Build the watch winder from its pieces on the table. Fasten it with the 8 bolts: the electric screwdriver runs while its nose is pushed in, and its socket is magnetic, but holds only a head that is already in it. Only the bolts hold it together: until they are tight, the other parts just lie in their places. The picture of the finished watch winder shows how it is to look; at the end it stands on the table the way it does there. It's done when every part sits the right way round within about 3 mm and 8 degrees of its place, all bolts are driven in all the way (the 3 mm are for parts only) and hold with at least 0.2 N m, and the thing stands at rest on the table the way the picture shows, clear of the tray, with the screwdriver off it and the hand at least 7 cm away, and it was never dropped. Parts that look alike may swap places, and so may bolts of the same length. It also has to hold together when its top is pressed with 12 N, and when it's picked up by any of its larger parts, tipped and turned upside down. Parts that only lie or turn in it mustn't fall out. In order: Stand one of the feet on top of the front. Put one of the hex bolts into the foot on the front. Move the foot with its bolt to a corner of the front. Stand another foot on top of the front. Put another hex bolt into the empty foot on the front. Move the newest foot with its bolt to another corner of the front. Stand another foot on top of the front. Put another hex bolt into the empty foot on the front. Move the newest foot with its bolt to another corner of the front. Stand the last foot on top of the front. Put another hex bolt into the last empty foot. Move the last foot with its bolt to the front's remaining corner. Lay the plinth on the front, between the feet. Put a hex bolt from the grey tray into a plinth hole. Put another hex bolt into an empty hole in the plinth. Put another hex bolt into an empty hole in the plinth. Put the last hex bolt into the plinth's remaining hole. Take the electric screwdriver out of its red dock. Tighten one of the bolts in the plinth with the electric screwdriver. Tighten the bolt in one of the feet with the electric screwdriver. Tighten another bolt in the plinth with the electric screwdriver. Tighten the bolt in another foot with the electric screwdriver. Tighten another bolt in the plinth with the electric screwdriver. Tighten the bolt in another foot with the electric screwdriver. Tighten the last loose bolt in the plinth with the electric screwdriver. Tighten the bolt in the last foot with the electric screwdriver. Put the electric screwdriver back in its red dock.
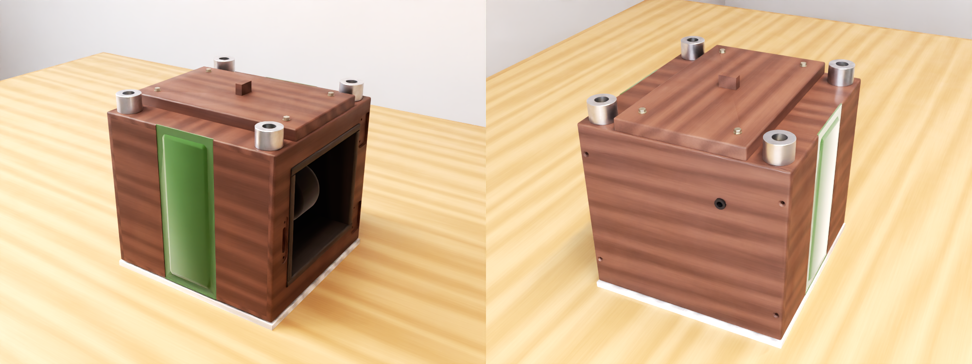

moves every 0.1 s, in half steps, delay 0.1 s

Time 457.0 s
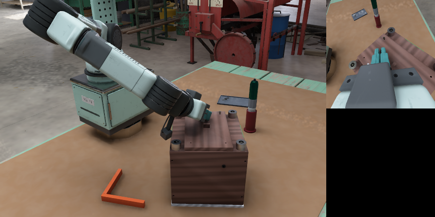C528 R522609448555557561575500433006e425532438

hold
R500500500
R500492500
R501480498497500501500
R504466489490500509500
R508458479480500518500
R513462471470500529500
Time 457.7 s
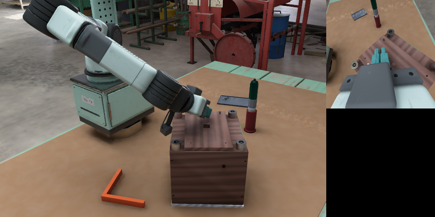C528 R522605447553560559574500433006e426528440

R515474465461500535500
R517484461458500538500
R513492460458500538500
R512498462458500538500
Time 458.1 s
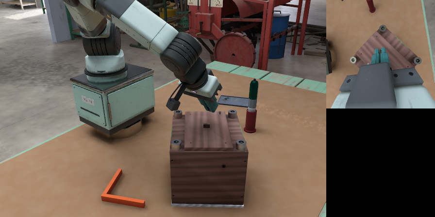C528 R525599440536584541574500433006e441510450

R515502461456500537500
R515506461456500537500
R514508463458500538500
R514512463457500540500
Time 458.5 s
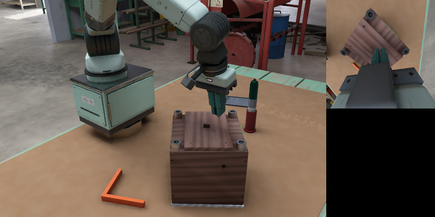C528 R528599432511599512574500433006e459502460

R514516463458500538500
R515518465459500536500
R513520466462500533500
R510522472469500527500
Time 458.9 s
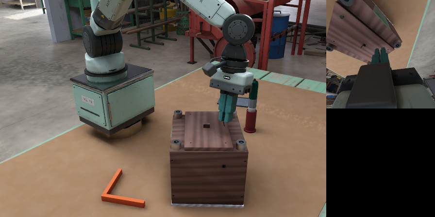C528 R531601424485597483574500433006e477504468

R508520479477500521500
R506518485484500515500
R503514491490500509500
R501510496496500505500
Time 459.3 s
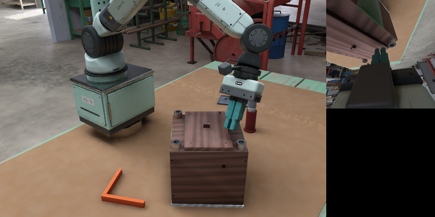C528 R533605419470589466574499433006e489510471

hold
hold
hold
hold
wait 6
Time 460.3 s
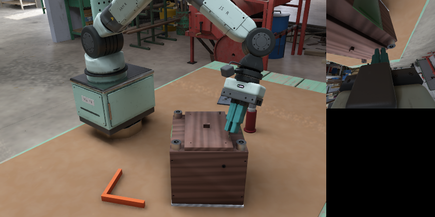C528 R533606419468588464574500433006e491512471

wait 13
R498500499
R495500496
R494500493
R493502491
R493502491
R492502493
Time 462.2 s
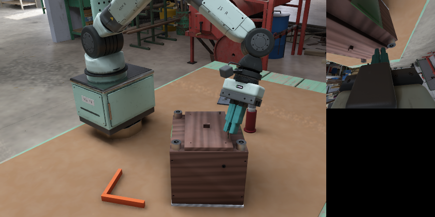C528 R532606417468588464574500433006e490512471

R494504493
R496506494
R497508497
R500506500
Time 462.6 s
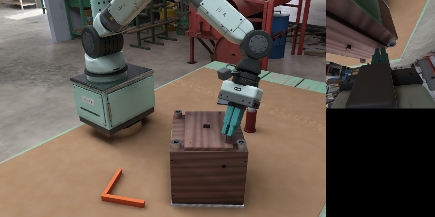C528 R531607416468588464574500433006e489512470

R500506500
R500506500
R500506500
R500506500
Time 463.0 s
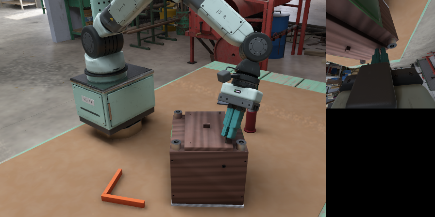C528 R531609416468588464574500433006e490513469

R500506500
hold
hold
hold
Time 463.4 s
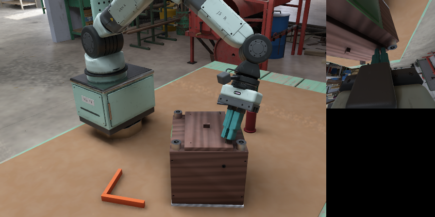C528 R531610416468588464574500433006e490513469

hold
hold
R500500500500500500515
R500500500500500500505
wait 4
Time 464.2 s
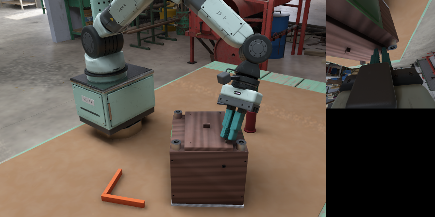C528 R531610416468588464574500433011e490513469

hold
hold
hold
hold
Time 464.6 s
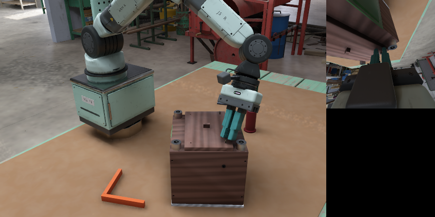C528 R531610416468588464574500433011e490513469

hold
hold
hold
hold
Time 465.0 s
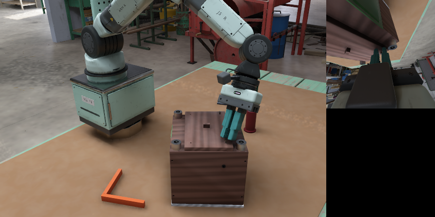C528 R531610416468588464574500433011e490513469

hold
hold
hold
hold
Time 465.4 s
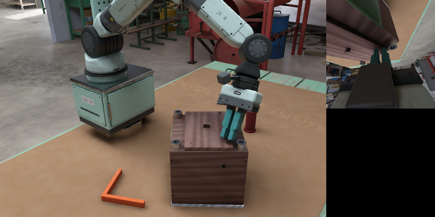C528 R531610416468588464574500433011e490513469

hold
hold
hold
hold
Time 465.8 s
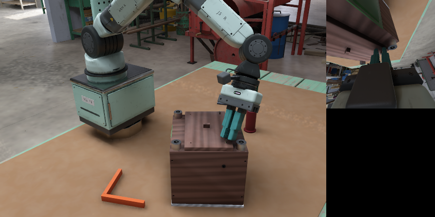C528 R531610416468588464574500433011e490513469

hold
hold
hold
hold
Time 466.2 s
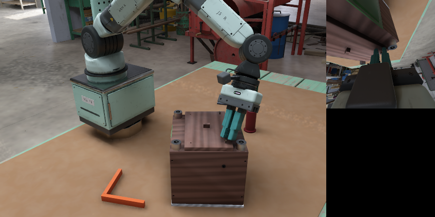C528 R531610416468588464574500433011e490513469

hold
hold
hold
hold
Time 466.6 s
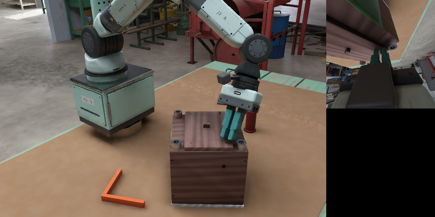C528 R531610416468588464574500433011e490513469

hold
hold
hold
hold
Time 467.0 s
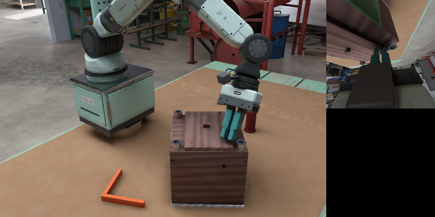C528 R531610416468588464574500433011e490513469

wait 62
R500498500
R500490500
R500478504500498500500
R504462518500492500500
R507454539500482500500
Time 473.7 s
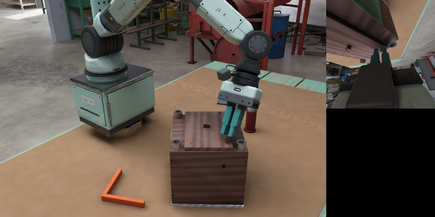C528 R531607417468588464575500434011e489512470

R515460568500470500500
R518478588500462500500
R521494599500456500500
R521504604500456500500
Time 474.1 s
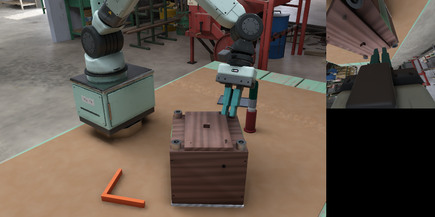C528 R534600432478588457588500453011e486502478

R522510602500456500500e492472540
R522512602500458500500
R521518604502456501500
R519520603502458501500
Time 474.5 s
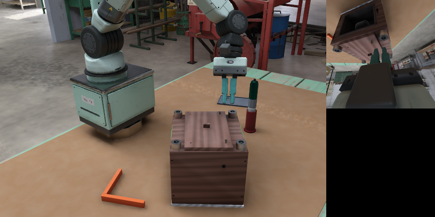C528 R539602453492587452599500483011e484495488

R520522606502456501500
R521524604500456500500
R520528601500458500500
R519528599500458500500
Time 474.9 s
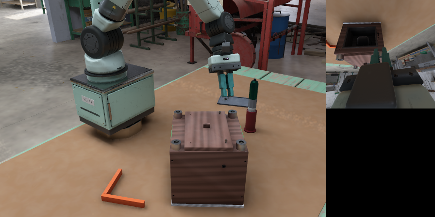C528 R543607476508588452599500516011e486493496

R521528599502458501500
R522528602502456501500
R520528601503458499500
R517528602501458498500e527514525
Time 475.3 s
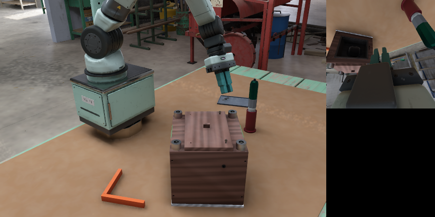C528 R547613497522588457589500546011e491494503

R516532606500458500500
R516534606500458500500
R517536604502458501500
R518538601502458501500
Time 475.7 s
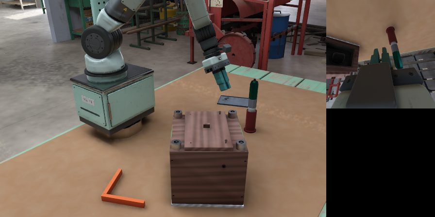C528 R551620519534588466571500570011e498498509

R519538599500458500500
R519538599500458500500
R519540603500458500500
R519542605500458500500
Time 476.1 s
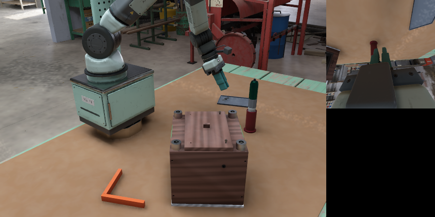C528 R555628540542588478547500588011e506505517

R517542602503458499500
R515544602502458501500
R515546602500460500500
R518548601500460500500
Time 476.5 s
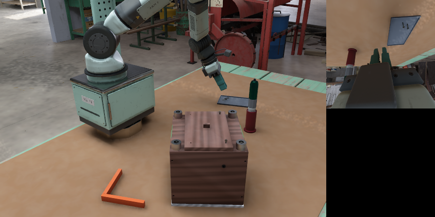C528 R558637562546588491518500598011e514515525

R516548589503464499500
R514546578503468499500e526554529
R509540557500476500500
R505536543500482500500
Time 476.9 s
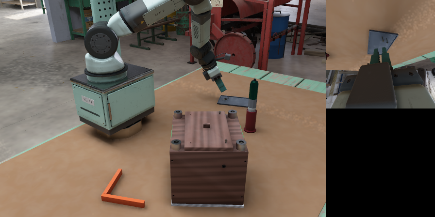C528 R561647580547588503493500600011e519526534

R504528525
R502520511500494500500
hold
R500502500
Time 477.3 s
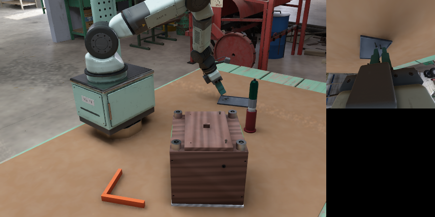C528 R562652585546588506486500599011e522533537

hold
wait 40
R504500501
R510502502
R521502501500502500500
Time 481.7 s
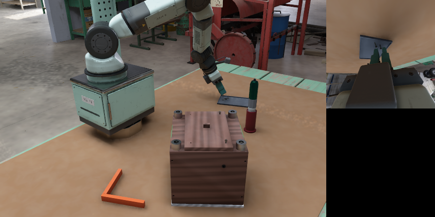C528 R562652585546588506486500599011e522533537

R535504504
R540506506
R539512504
R529512502501502498500
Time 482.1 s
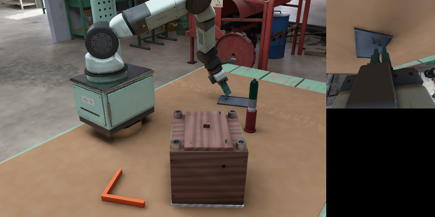C528 R569654586546588506487500599011e522535539

R516512502
R506508502
hold
R500502500
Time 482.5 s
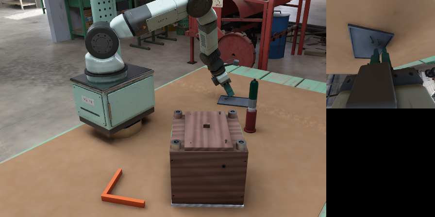C528 R572656586547588506488500599011e523538540

hold
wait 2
R500502500
R500506500
R500510500
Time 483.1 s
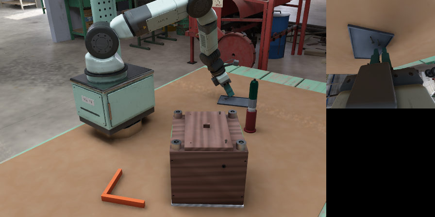C528 R572656586547588506488500599011e523538540

R500510500
R500510500
R501508498
R501508498
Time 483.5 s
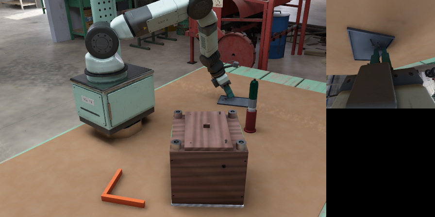C528 R572658586547588506488500599011e524540540

R501508498
R500506500
R500500500
hold
hold
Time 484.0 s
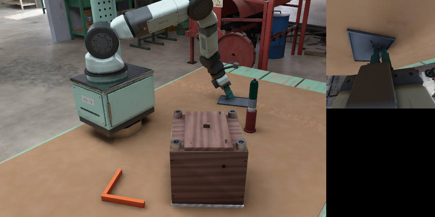C528 R572659586547588506488500599011e524541540

hold
hold
hold
R500500500500500500489
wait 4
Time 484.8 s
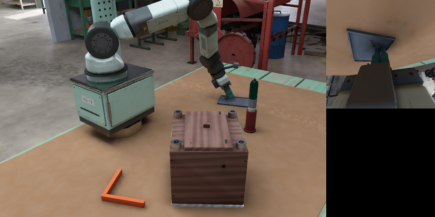C528 R572659586547588506488500599006e524541540

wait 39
R500492500
R500482496500502500500
R492468476500512500500
R484460451500524500500
R477454430499534502500
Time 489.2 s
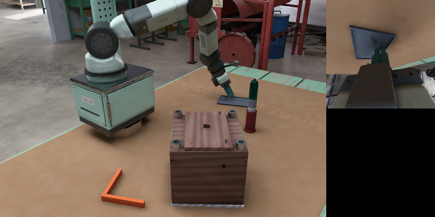C528 R572655584547588504491500600006e523537539

R472452415499542502500
R468450409500544500500
R466450408500546500500
R465450404499546502500
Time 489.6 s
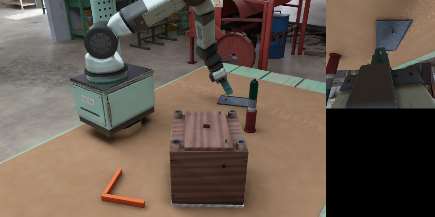C528 R566645567547588491519500598006e519526532

R466450402499546502500
R466450402500548500500e469450457
R465454404500548500500
R464456401499548502500
